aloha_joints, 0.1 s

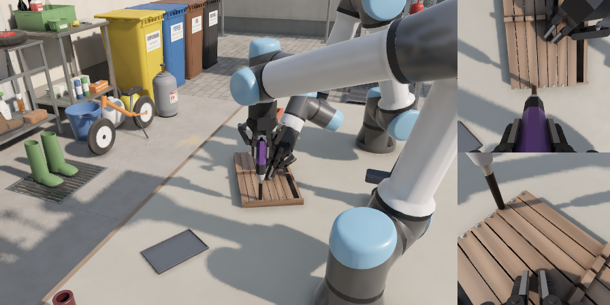R joints 27 20 143 193 65 -36, 362 -1 812, 21 58 -78, 94 -34 0, 10. L joints 25 -10 122 112 90 138, 354 133 957, 0 0 -100, -92 -39 0, 27. Camera 72 1046 1454, 34 -82 -47, -93 -38 -2
[0.439, -0.183, 2.129, 1.951, 1.571, 2.408, 0.32, 0.472, 0.348, 2.489, 3.369, 1.133, -0.634, 0.12]

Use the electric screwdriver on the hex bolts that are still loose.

[0.439, -0.182, 2.131, 1.953, 1.570, 2.408, 0.20, 0.478, 0.373, 2.485, 3.377, 1.144, -0.631, 0.12]
